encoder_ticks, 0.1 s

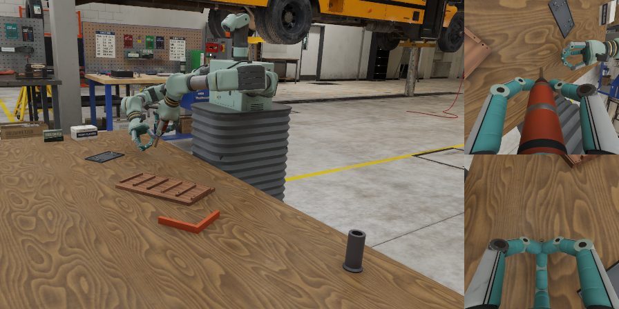R joints 57 52 -70 111 -102 67 -122, 438 -118 42, 0 67 -75, 87 -37 -33, 0, tips 0 -8 131, 7 4 131, -7 4 130. L joints 102 48 -105 115 -81 56 -30, 449 87 174, 1 -61 -80, 31 -76 58, 26, tips 0 21 145, 18 -10 145, -18 -10 145. Torso joints 292. Base. Camera 1074 1505 502, -54 -80 -27, -83 55 4
2692,2640,1253,3305,884,2813,662,0,0,-8,131,7,4,131,-7,4,130,3207,2593,855,3359,1121,2684,1712,26,0,21,145,18,-10,145,-18,-10,145,292,0,0,2048

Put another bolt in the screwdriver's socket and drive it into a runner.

2688,2640,1255,3305,887,2808,659,0,0,-7,131,4,2,129,-5,3,129,3191,2510,869,3389,1072,2597,1842,11,-1,-5,130,-17,10,116,21,7,113,292,0,0,2048
